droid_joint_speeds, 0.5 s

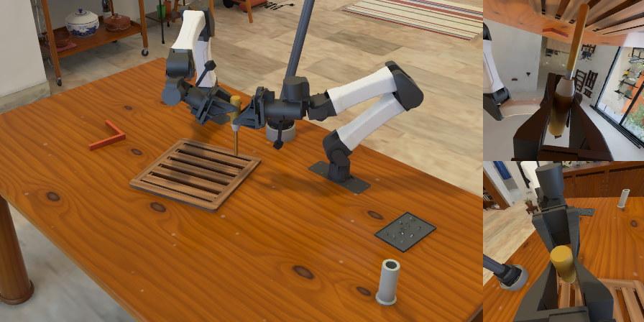R joints 36 14 95 57 25 105, 259 57 233, -45 79 -42, 87 50 0, 31. L joints 40 -49 160 -18 70 -1, 256 62 185, 50 -86 -6, 86 51 0, 31. Camera 1321 1198 1026, -58 -61 -54, -72 69 -2

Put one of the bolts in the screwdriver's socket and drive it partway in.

[0.00, -0.01, 0.02, -0.03, 0.00, 0.03, 0.72, -0.02, 0.00, 0.00, 0.00, -0.03, -0.02, 0.23]
